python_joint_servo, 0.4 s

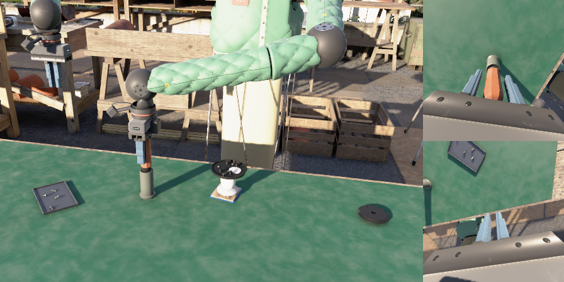R joints 64 82 -70 113 84 -86 30, 638 -558 282, 0 0 -100, 0 -100 0, 12. L joints 78 4 -98 78 79 -78 -14, 767 -227 134, 0 -1 -100, -100 0 0, 50. Torso joints 780. Base. Camera 1753 144 668, -89 -16 -42, -19 98 3
right.servo_j([1.117, 1.424, -1.214, 1.964, 1.466, -1.503, 0.527])
right.gripper.move(0.012)
left.servo_j([1.356, 0.072, -1.704, 1.356, 1.387, -1.366, -0.252])
left.gripper.move(0.050)
torso.move(0.780)
base.move(0.000, 0.000, 0.000)

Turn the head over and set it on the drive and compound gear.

right.servo_j([1.119, 1.389, -1.207, 1.975, 1.455, -1.520, 0.570])
left.servo_j([1.374, 0.079, -1.686, 1.373, 1.399, -1.389, -0.248])
